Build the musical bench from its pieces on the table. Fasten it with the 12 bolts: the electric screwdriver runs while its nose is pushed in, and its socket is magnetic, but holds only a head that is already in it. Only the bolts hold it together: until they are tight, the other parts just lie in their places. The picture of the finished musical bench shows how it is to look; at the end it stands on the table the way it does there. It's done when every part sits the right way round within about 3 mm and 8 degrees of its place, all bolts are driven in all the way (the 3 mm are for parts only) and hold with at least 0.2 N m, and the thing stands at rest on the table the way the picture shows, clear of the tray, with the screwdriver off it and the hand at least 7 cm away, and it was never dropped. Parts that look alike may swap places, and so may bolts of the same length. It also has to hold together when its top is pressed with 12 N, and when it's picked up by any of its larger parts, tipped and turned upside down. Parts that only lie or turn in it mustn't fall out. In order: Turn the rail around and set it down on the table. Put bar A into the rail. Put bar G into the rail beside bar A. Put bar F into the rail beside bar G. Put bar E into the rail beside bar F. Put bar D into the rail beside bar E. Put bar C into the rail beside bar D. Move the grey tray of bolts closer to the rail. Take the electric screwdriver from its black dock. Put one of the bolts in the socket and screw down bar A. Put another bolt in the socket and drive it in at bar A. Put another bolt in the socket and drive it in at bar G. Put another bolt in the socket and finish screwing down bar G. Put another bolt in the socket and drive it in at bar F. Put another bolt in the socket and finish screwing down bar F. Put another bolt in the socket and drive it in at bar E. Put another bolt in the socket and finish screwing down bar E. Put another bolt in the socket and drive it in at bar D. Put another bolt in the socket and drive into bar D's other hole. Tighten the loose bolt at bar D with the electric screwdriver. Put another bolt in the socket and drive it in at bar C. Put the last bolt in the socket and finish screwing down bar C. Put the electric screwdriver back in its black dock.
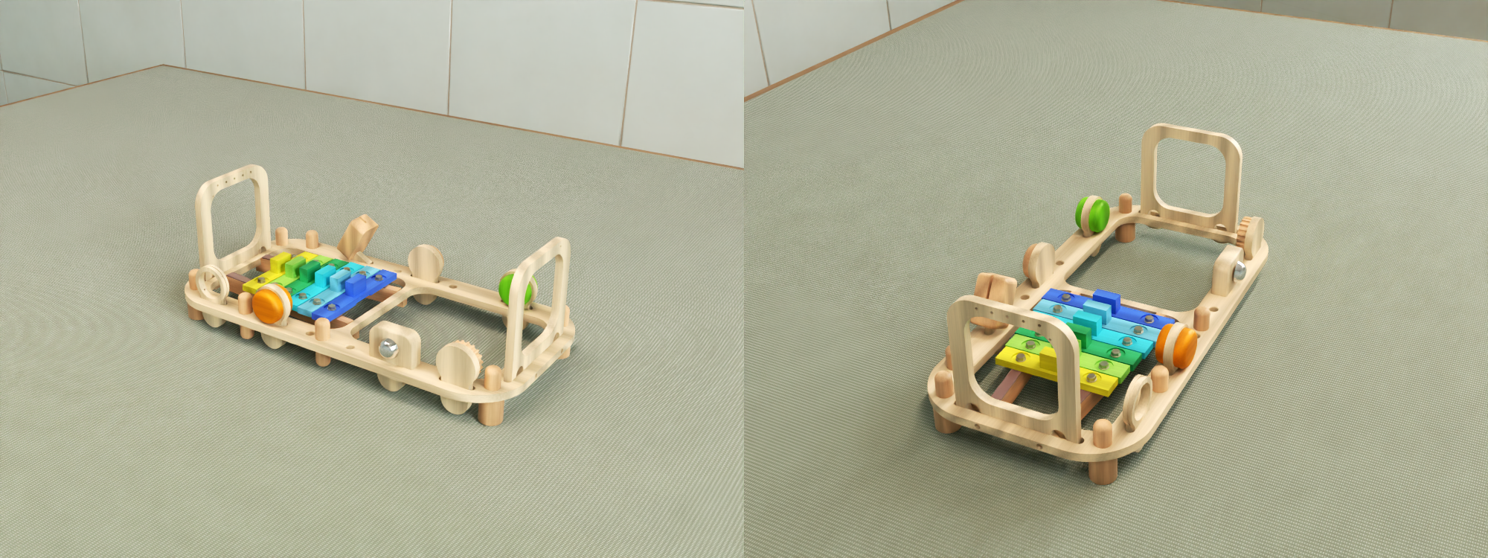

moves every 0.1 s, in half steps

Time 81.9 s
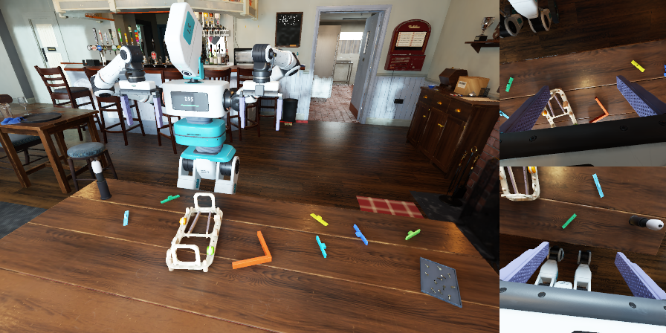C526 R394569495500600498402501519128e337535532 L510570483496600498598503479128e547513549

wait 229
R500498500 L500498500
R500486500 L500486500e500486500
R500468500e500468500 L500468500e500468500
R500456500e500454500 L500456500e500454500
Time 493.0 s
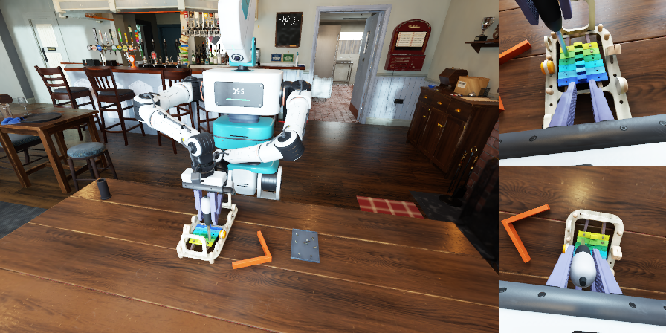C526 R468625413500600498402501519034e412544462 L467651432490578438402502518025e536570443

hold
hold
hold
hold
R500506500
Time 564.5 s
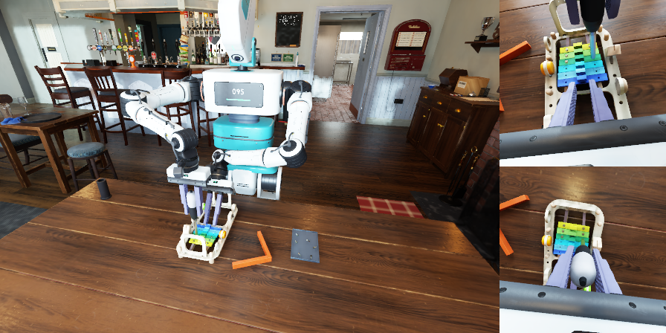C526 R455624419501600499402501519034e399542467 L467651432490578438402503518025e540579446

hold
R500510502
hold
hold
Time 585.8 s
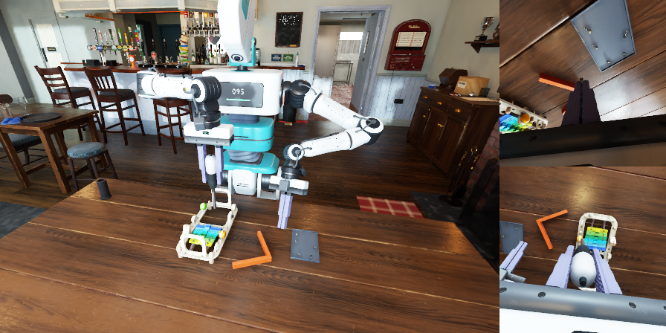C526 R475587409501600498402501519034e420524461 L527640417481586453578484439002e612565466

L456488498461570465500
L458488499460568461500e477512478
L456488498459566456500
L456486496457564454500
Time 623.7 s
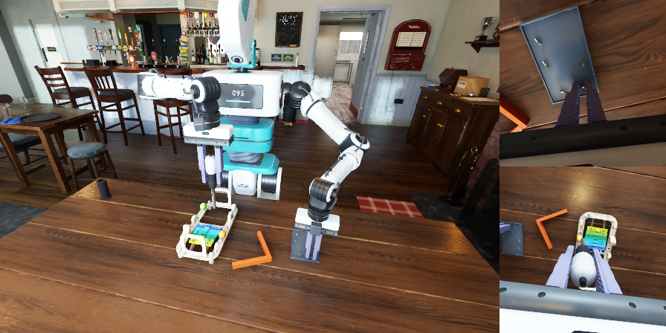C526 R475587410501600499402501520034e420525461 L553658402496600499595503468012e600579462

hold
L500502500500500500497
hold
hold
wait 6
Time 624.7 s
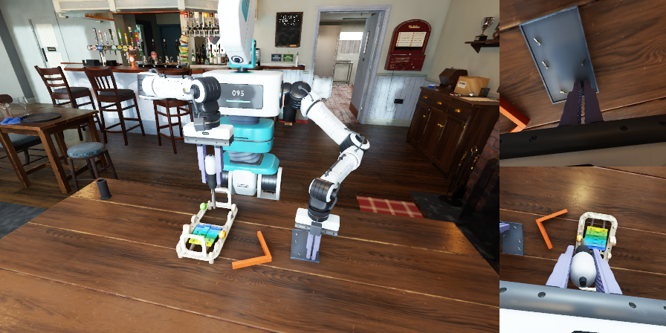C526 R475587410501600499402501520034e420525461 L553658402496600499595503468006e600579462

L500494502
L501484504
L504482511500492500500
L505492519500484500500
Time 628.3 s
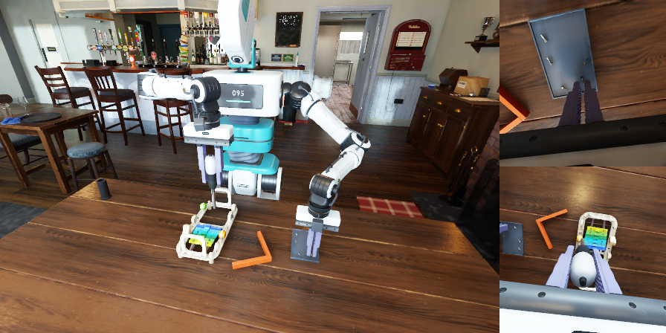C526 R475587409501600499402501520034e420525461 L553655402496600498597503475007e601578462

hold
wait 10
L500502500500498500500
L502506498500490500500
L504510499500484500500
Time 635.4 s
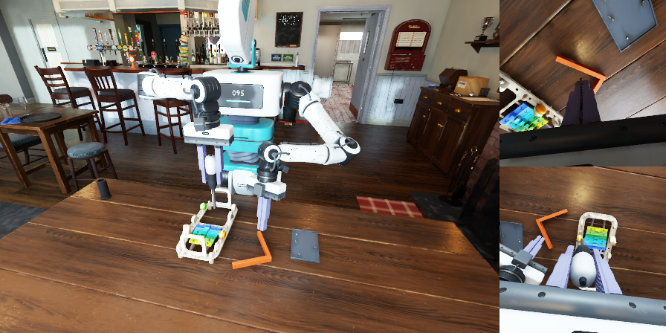C526 R475587409501600499402501520034e420525461 L510638414488596475570490429002e588579453

L467490500460578487500
L467490500458576483500
L469490501457574478500
L474490499456572474500
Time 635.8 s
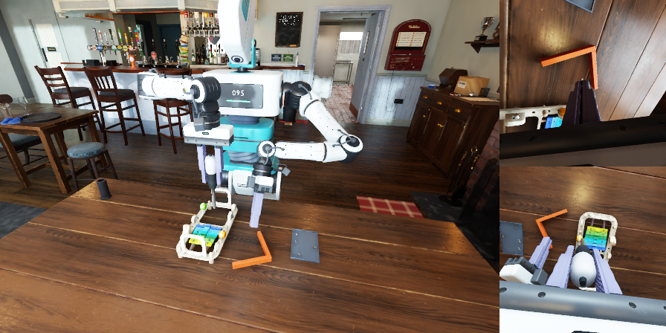C526 R475587409501600499402501520034e420525461 L504636415481586454517456412002e591577454

L474488499455568468500
L472490499454566463500
L472490499452562459500e484492485
L473488501451558457500
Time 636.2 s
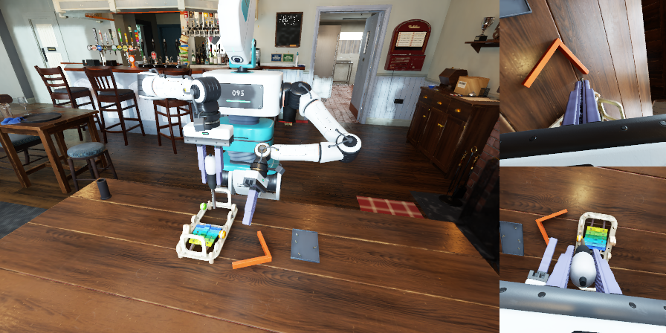C526 R475587409501600499402501520034e420525461 L499635414476572435460431439002e589576452

L473488501449554453500
L471488501448550450500
L469486501446544446500
L469484503445540444500e442498474
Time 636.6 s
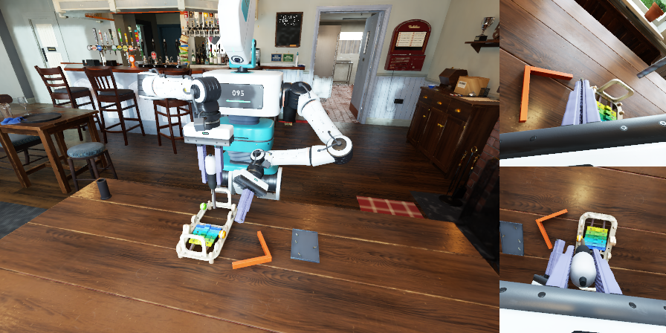C526 R475587409501600499402501520034e420525461 L494631413473551418419442490002e582576448

L467482502446534440500
L465482504446530438500
R501504506 L460482509449524442500
R502510513 L454482510452518447500e438526505
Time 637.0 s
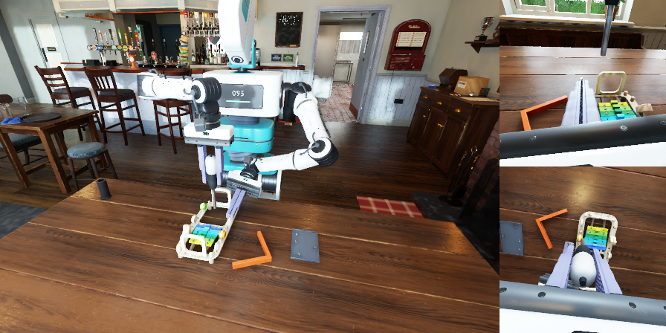C526 R475588410501600499402501520034e420525461 L486626413472527408404487525002e566576443

R503516517 L451486514470510464500e460540519
R505516517 L455492516488504486500
R505516517 L470496511
R504512515
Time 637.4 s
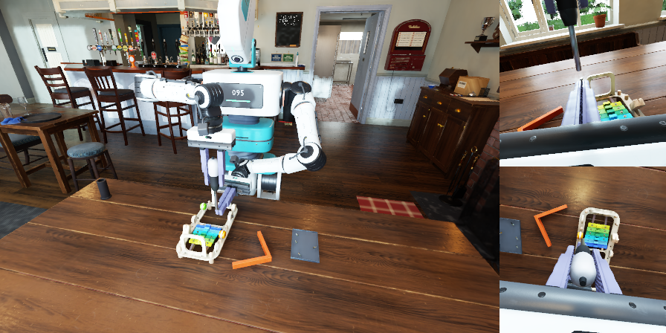C526 R476592414501600499402501520034e417527461 L478624416472521406404501529002e557582446

R502508511 L498500500
hold
hold
hold
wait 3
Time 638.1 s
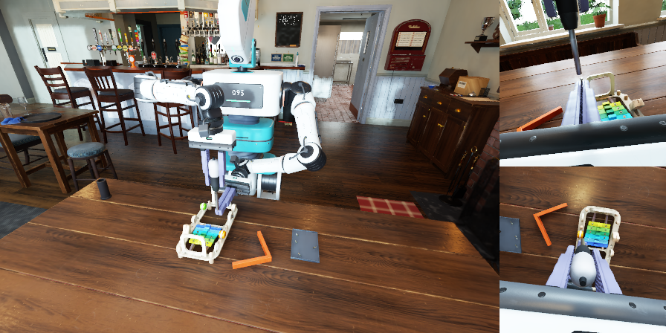C526 R476592415501600499402501520034e417527461 L478624416472521406404501529002e557582446

hold
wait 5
R500498502498494500500
R499498504498478500500
R501500506500464500500
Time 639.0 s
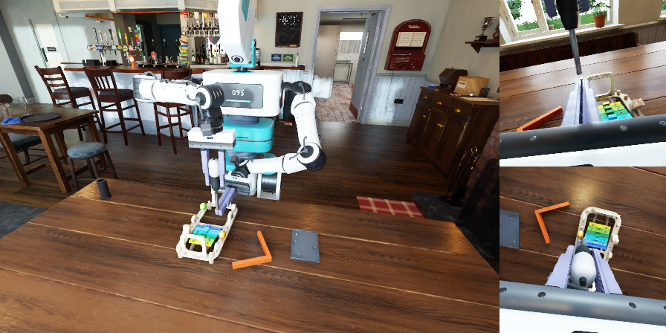C526 R476592416501600498400501508034e416527462 L478624416472521406404501529002e557582446

R501500508502456500500
R501498508500454500500
R499498508500458500500e496496501
R499500508500468500500
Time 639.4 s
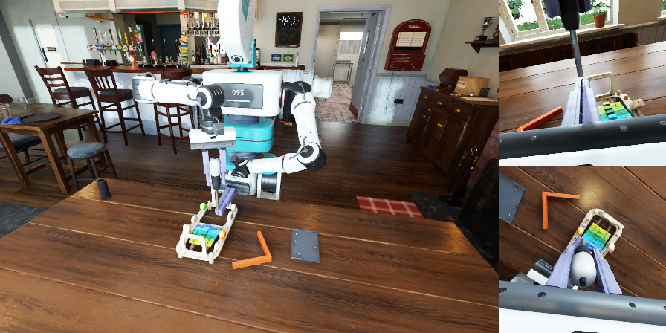C526 R477592417502600499402501478034e415528462 L478624415472521406404501529002e557582446

R499500504500484500500
R500502502
R502502500
R502502500
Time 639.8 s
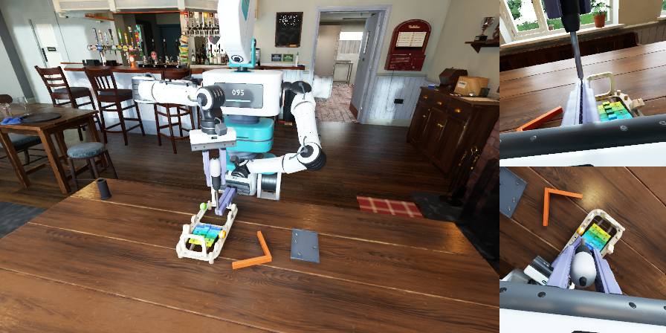C526 R477593418502600499404501471034e415528462 L478624416472521406404501529002e557582446

hold
R500500502 L500498500
R500502502
R500502500
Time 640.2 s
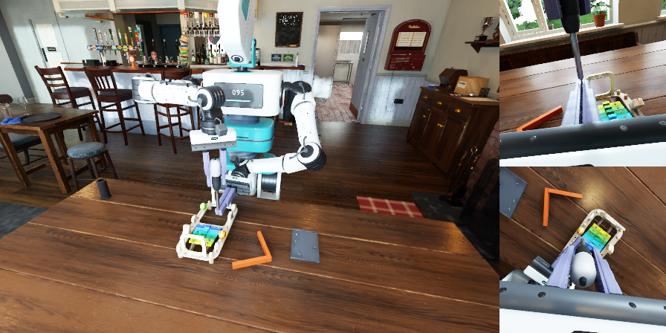C526 R477594418502600499404501471034e415528462 L478624416472521406404501529002e557582446

L500498500
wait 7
R500500500
R500498502500498500500
R499496504
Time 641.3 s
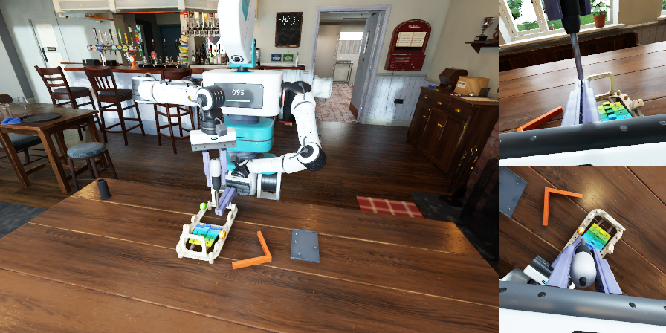C526 R477593418501600499404501471034e415528462 L478624416472521406404501529002e557582446

hold
R500498500
R500500500
R500502500
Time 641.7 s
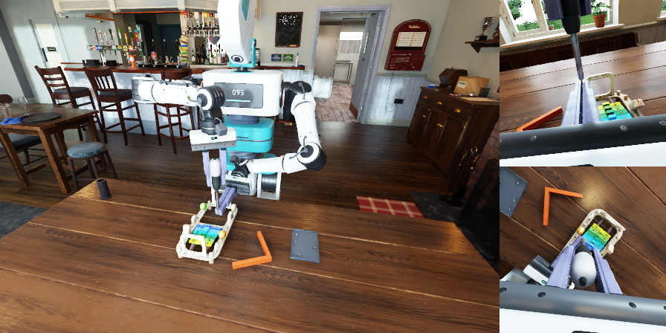C526 R477593418502600499404501471034e414529462 L478624416472521406404501529002e557582446

hold
R500502500
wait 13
L500500500500500500523
R498498500
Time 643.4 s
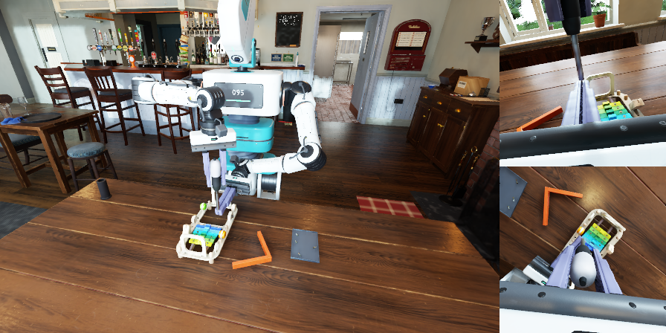C526 R477594418502600499404501471034e414529462 L478624416472521406404501529002e557582446

R498496500
hold
R500498502500500502500
hold
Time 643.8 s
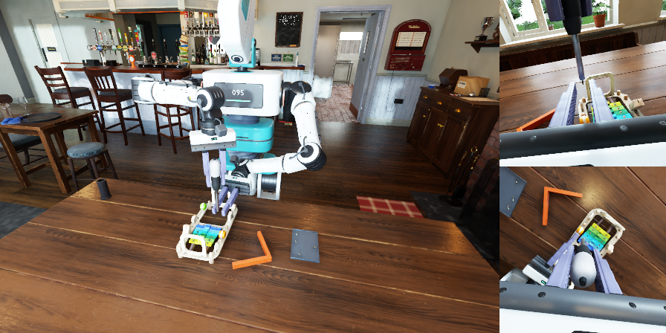C526 R476594418501600499404501471034e414529462 L478624416472521406404501529025e557582446

hold
hold
hold
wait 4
R498496498500502500500 L503498509
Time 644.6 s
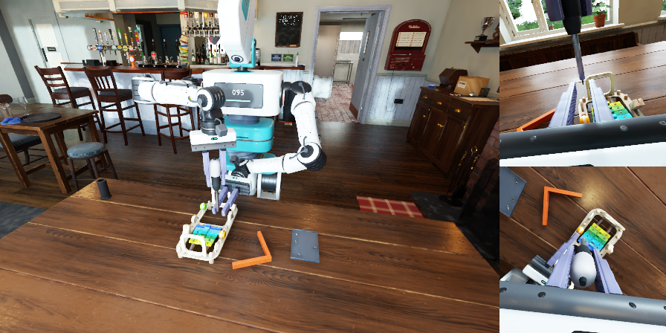C526 R476594418501600499404501471034e414529462 L478624416472521406404501529025e557582446

R495496491500508500500 L503496527502500500500e507516509
R489504492500520500500 L497504538517498497500e507530517
R484524501500538500500 L480518535541492489500
R479540506500552500500e477512506 L466528531556490483500
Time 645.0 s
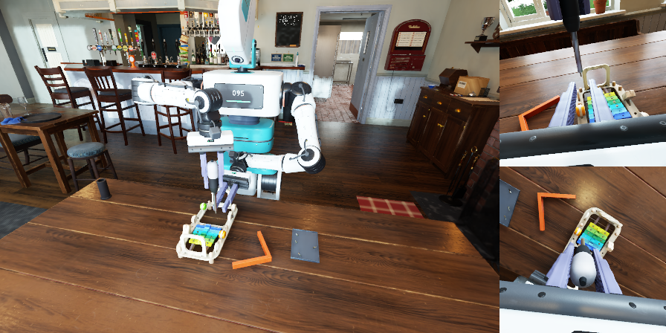C526 R474596417501600499401501487034e413530462 L477626423476536410403500526025e557586449

R476546508500556500500 L460532530562490482500
R481550507500546500500 L464536530559492486500
R491556505500524500500 L471540529551494489500
R495558503 L478548523536494492500
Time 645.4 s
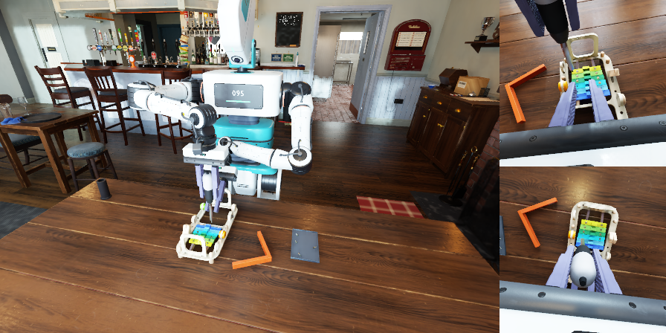C526 R470608418500600499402501520034e409535463 L469634430488573433402502520025e547588450

R498558502 L488558512517498497500
R500548500e500520500 L495560505
R502528500 L500552502
R500514500 L500538502
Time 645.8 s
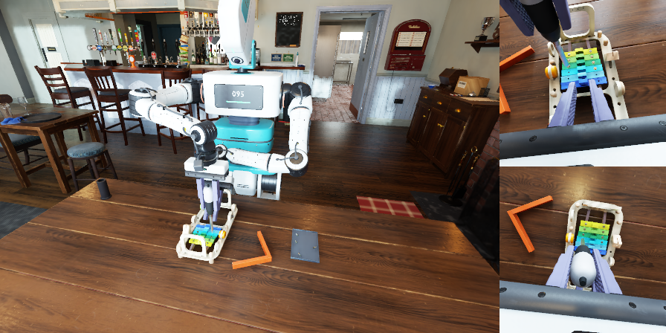C526 R470618418500600499402501519034e409540463 L467647432490578439402502519025e546592453

R500510500 L500522500
R500506500 L500514500500500500500
R502502500 L500508500
L500504502
